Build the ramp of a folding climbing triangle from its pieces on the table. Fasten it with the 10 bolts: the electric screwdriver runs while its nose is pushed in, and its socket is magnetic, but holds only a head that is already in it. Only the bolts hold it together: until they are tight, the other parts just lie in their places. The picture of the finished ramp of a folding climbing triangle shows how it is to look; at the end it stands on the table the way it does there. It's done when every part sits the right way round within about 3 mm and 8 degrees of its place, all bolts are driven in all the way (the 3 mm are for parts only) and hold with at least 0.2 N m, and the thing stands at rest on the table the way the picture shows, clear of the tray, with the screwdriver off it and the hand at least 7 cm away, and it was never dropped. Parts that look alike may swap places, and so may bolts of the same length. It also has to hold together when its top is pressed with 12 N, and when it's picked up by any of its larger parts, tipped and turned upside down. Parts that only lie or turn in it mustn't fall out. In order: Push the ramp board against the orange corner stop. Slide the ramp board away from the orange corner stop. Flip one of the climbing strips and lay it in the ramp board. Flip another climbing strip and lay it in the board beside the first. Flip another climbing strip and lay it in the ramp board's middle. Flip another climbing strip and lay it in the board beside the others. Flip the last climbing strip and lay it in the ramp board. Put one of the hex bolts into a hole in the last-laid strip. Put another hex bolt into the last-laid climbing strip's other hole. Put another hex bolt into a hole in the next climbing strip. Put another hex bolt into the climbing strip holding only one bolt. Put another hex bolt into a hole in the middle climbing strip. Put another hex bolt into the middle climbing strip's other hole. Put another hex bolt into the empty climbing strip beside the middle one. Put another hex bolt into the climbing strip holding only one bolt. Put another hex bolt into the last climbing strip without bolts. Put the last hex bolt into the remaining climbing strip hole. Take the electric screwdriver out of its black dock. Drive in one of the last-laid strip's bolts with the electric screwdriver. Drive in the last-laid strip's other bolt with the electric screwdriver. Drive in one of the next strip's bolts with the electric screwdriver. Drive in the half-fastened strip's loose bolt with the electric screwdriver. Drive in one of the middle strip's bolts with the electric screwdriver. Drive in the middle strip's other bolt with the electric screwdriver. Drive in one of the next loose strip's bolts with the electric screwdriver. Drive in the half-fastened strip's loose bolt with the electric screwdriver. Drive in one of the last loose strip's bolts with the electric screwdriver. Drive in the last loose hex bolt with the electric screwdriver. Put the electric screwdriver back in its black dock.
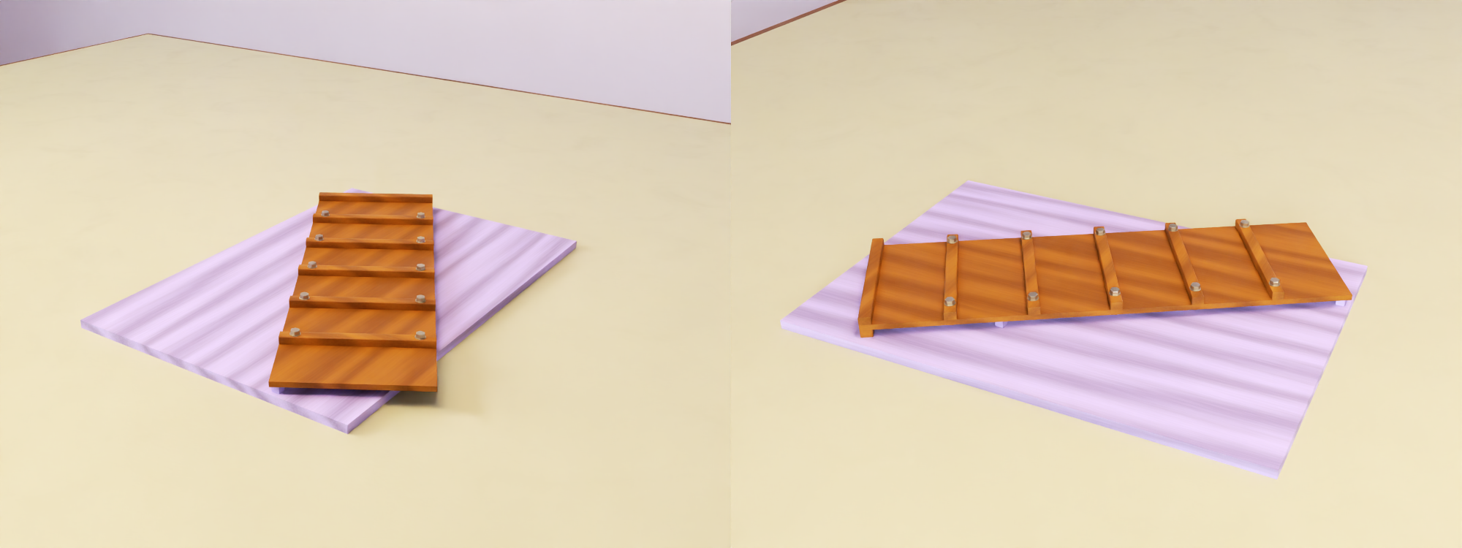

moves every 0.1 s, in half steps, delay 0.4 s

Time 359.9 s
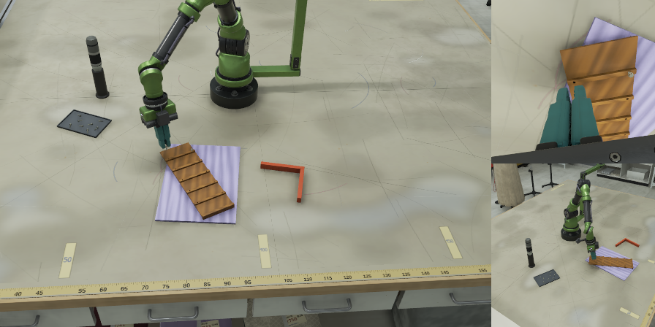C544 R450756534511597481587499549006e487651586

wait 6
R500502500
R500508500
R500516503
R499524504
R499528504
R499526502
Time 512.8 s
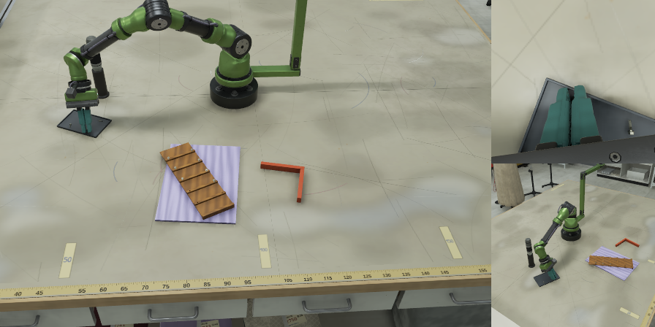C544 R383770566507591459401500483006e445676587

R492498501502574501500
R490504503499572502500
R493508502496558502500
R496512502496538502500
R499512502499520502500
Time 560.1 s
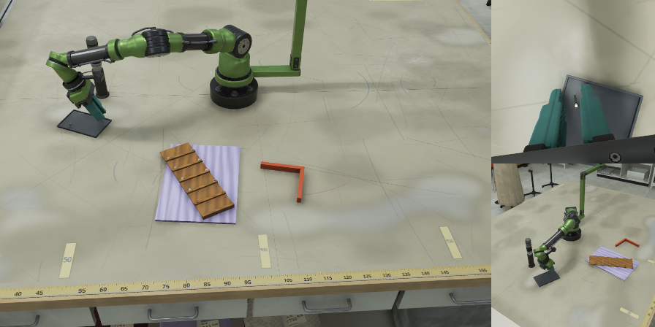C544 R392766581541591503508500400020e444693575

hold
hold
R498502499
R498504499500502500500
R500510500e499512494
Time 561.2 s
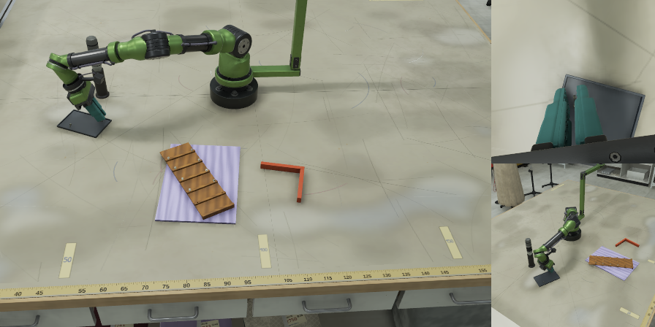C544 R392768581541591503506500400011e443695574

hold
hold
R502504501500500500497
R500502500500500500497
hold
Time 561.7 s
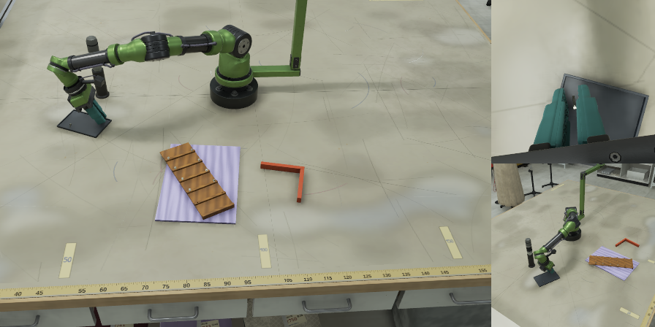C544 R392770581541591502506500400014e443697574

R501502498500500500497
hold
hold
hold
hold
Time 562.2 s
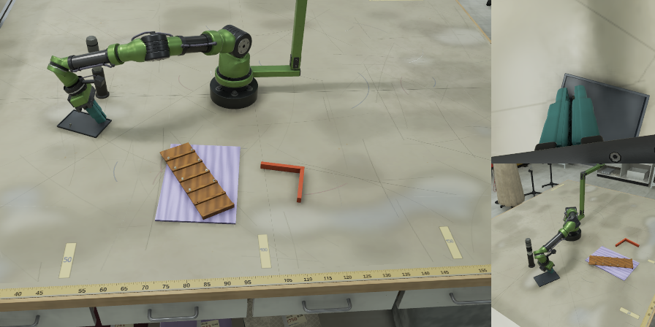C544 R392770581541591503506500400006e443696574

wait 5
R500498500
R500492500499496502500
R500486500496482505500
R497484500493466510500
R494488501487446513500
R494492501488430516500
R496496499491418516500e540466480
R494498501493410515500
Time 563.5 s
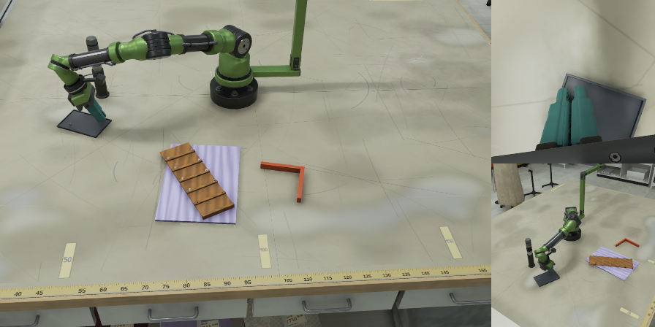C544 R392768581538592504515498401006e444695574

R493498500499408514500
R493498500503408512500
R494500501508408509500e540472488
R494500501512408507500
R493500500516410505500
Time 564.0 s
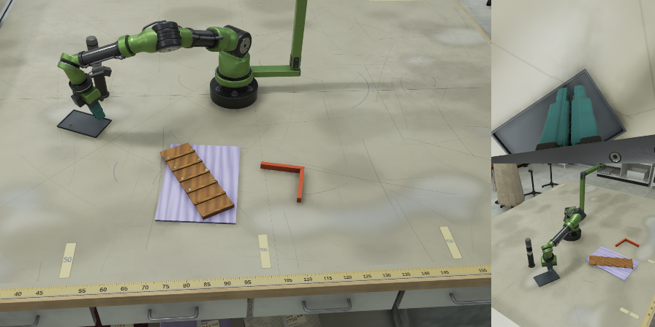C544 R390766582517597516577497436006e453686570

R493502500519414502500
R494506501520426500500e526492489
R496508499518444499500
R497510500513464500500
R498512499508480499500
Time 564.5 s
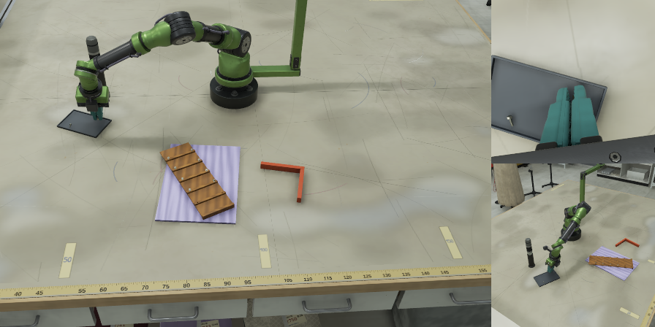C544 R389767582491595529599505516006e463677568

R500512500
R500508500502498501506
hold
hold
hold
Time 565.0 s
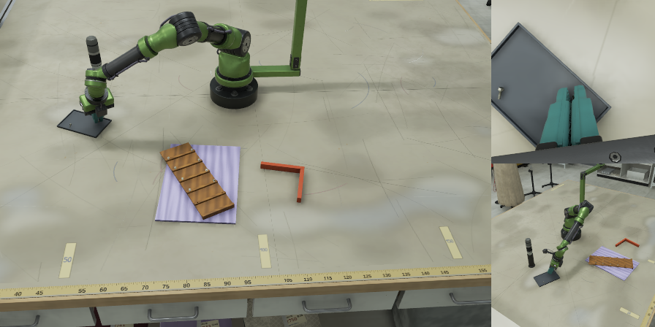C544 R388769581479591535585500552006e467677566

hold
R500496500
R500490500503502502514
R500486500514502508500
R501484498528500516500
R501484498543500526500
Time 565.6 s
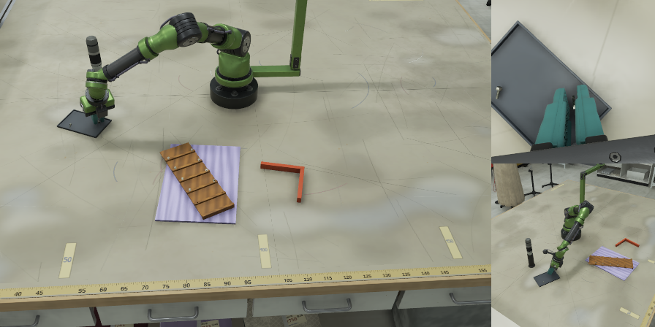C544 R388770582478591535585500553012e467677566

R501486498553500533500
R502488497556500535500
R501490496550498533500e556616452
R500494497536500522500
R501498498522500514500
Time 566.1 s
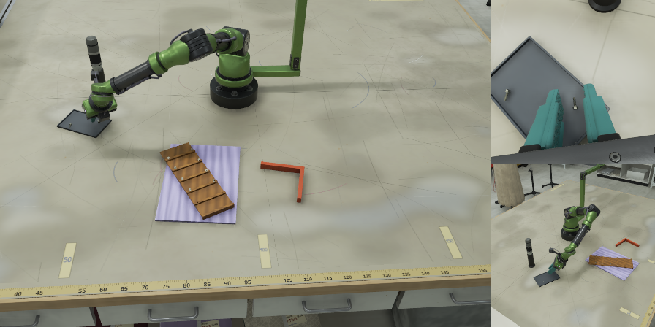C544 R388766581467576556585499552026e474684558

hold
hold
hold
hold
hold
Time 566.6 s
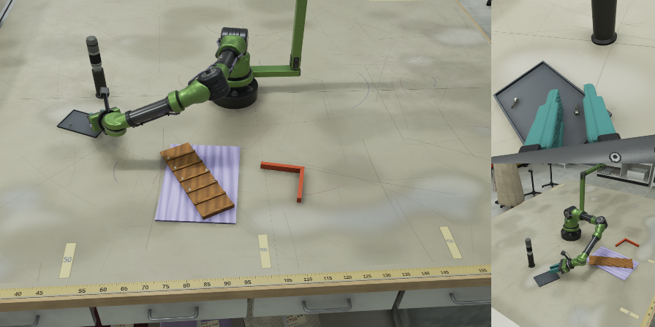C544 R388764581453544576585500552026e486708547

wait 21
R500500500500500500497
R500502500
R500506500
R500512500500502500500
R499516502501502498497
R499516502
R500514500500500500497
hold
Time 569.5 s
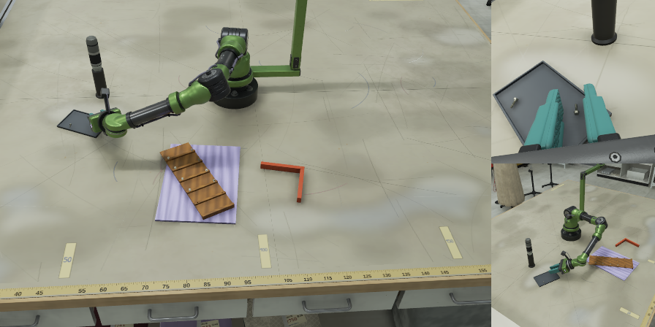C544 R388765581453544576585500552024e487709547

R500504500500500500497
hold
R500504500500502500497
hold
R502504501500500500497
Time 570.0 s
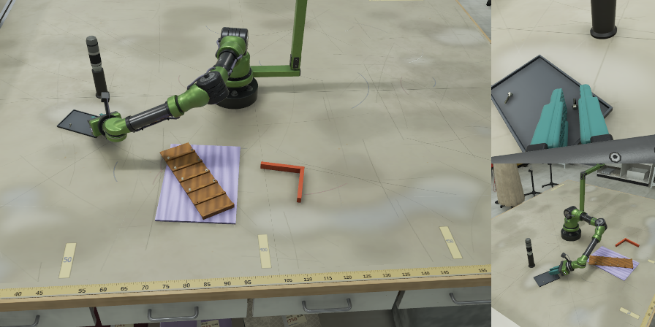C544 R388768581454544577586500552018e485711547

hold
R500504500498500499497
hold
hold
hold
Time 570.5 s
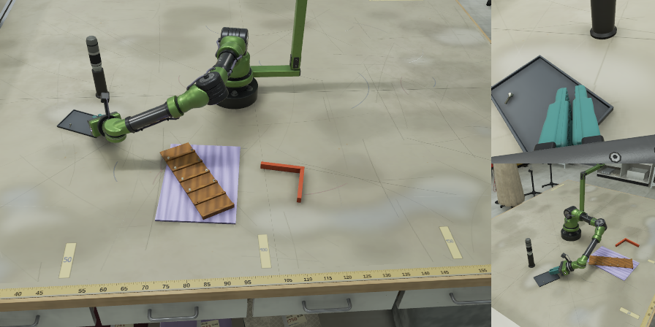C544 R388768581454543577586500551007e485712547

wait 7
R500500500
R500494500
R505486496498500499500
R513474490496500499500
R530468477491500496500
R548468464484500491500
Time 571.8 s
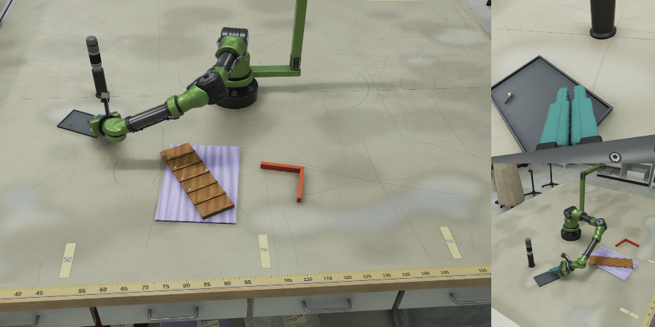C544 R388768581454544577586500551006e485712547

R565470451480500487500e547436508
R574474443475500486500
R579476437474500485500
R583480435472502484500
R585482434473502482500
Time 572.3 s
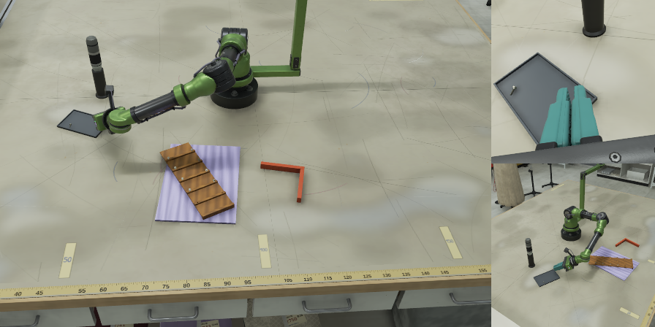C544 R396761575456553573586500551006e490702548

R585486434473500482500e539448528
R585488434472500484500
R584488436472502484500
R583488435472502484500
R584490433472502484500
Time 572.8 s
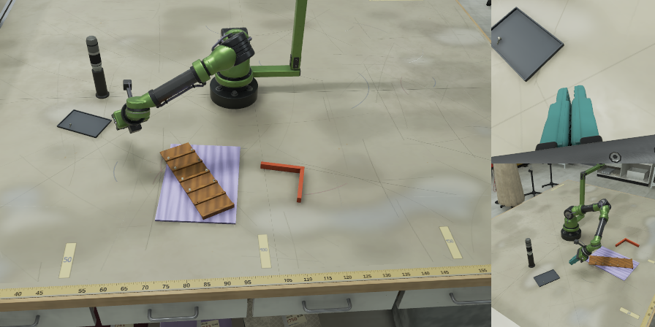C544 R418755558466575557586501551006e503684553

R585494434472500484500
R585496434472500484500e523474525
R585496434473500482500
R583496435473502482500
R584500433472502484500
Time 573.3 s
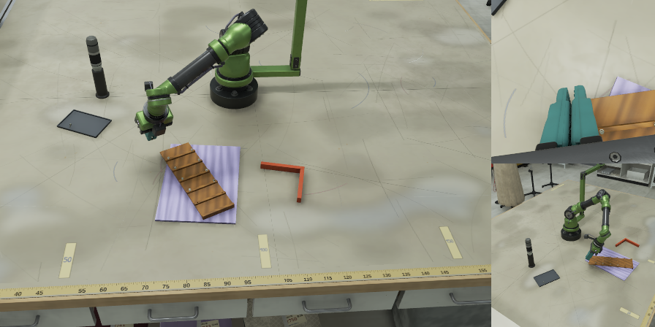C544 R441752540478591535586502550006e511672562

R585502434472500484500
R585504434472500484500e518490516
R584504436472500484500
R584508436472500484500
R581510436472500484500
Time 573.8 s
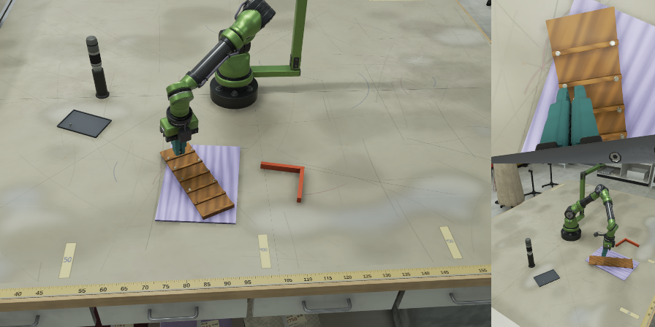C544 R463752522492599510587501549006e516665568

R568514447477500485500e513504503
R554516458481500488500
R536518472488500493500
R518514486
R506510495497500498500
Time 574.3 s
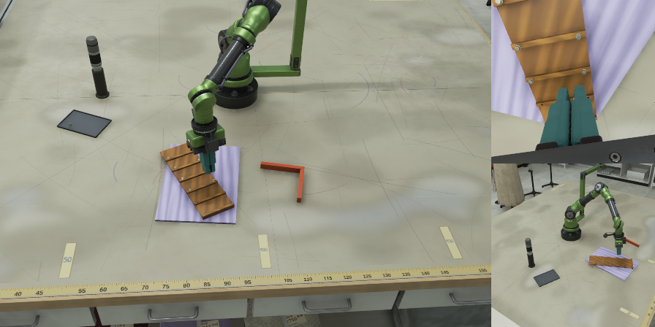C544 R486753504507599485587501549006e520663572

hold
hold
hold
hold
hold
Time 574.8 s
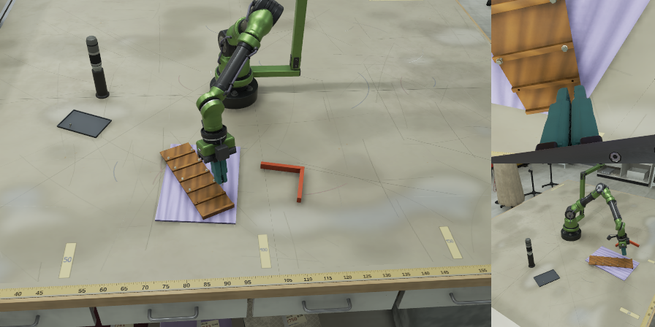C544 R492757499512597478587500549006e522665571

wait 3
R500502500
R499508502
R499516502
R499524502
R499530502
R498528503
R498522503
R500516500
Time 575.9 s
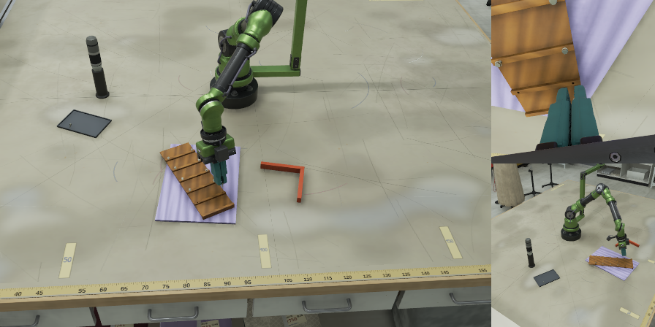C544 R492759499512597478587500549006e521665570

R500510500
R500504500
R500502500
hold
hold
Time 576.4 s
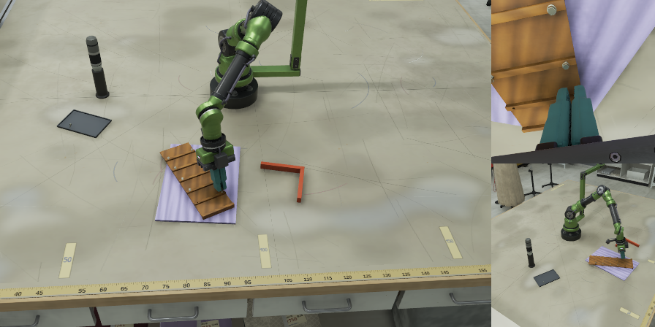C544 R492765500512597478587500549006e521668568

hold
hold
hold
hold
R500502500
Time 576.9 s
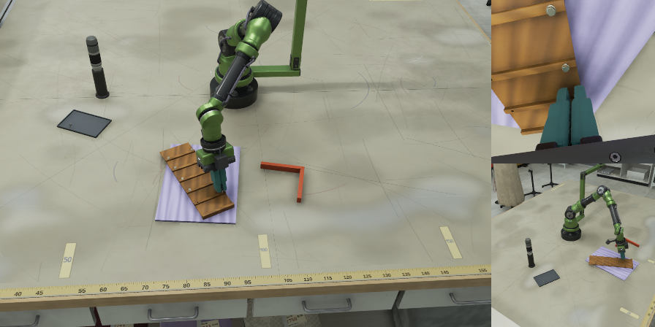C544 R492766500512597478587500549006e521668567

R500504500
R500506500
R500504500
R500504500500500500505
hold
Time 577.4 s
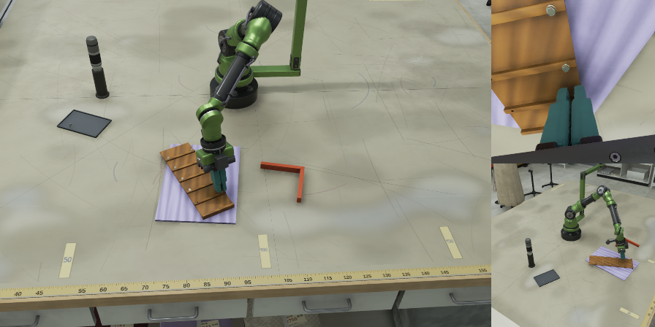C544 R492766500512597478587500549006e521668567

hold
R500500500
hold
hold
hold
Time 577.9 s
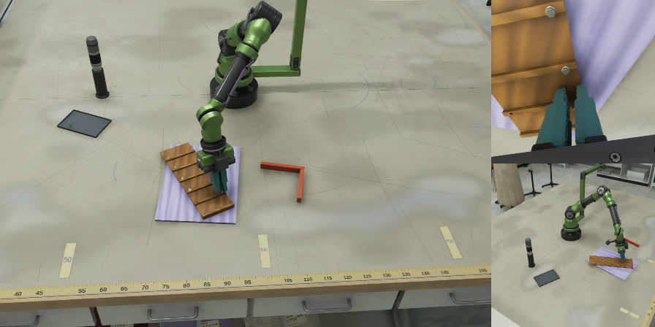C544 R492767500512597478587500549011e521668567

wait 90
R500498500
R500492500
R496484502500504500500
R487474507501510498500
R472468517501524496500
R450468530503540492500
R431474541504556488500e487486510
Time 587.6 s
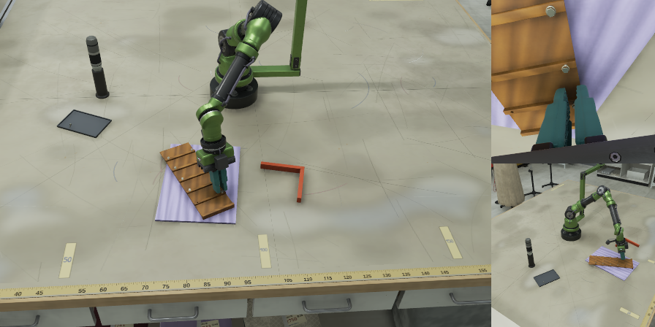C544 R492766500512597478587500549011e521668567

R414482550505568484500
R408490555503576482500
R402494556503578482500e472498494
R402494556505578481500
R401496558505578481500
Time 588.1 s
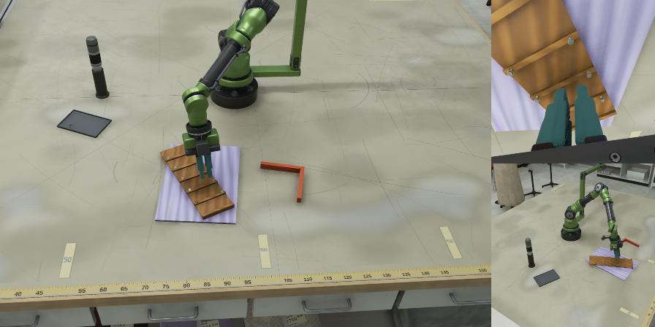C544 R479758507511596476599493516011e519663571

R401498558503578480515e459514478
R402502556503578480500
R402502556503578480500
R403502554503576477500
R403502554503576477500
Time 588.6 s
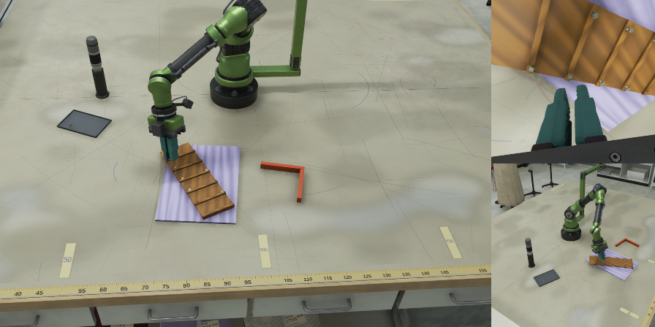C544 R453756523509595472581476446011e510663569

R403504554501576478500e433534479
R402506556501576478500
R402508556501576476500
R404510557501576476500
R405510558501576476500e417546500
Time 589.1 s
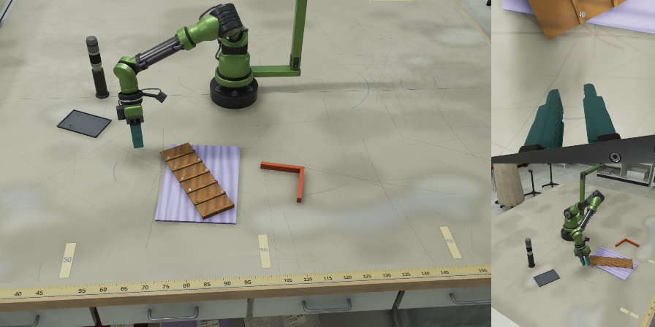C544 R427757538507594468519467407026e494668563

R404510557499576474500
R404514557499576474500
R402516556499576474500
R402518556498574473500
R407518552497570475500e418562538
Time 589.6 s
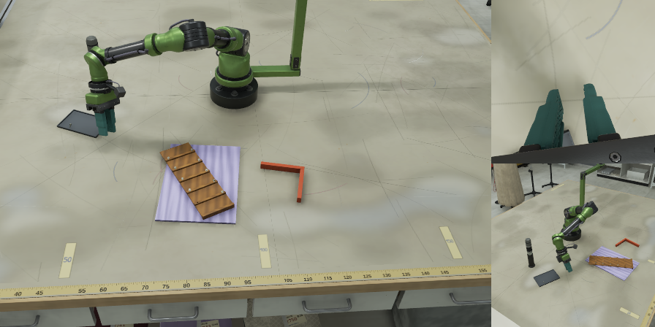C544 R401759553505593465447473420026e473679561

R418518545499564479500
R436516534499550482500
R456510524500534487500
R475506513499520494500
hold
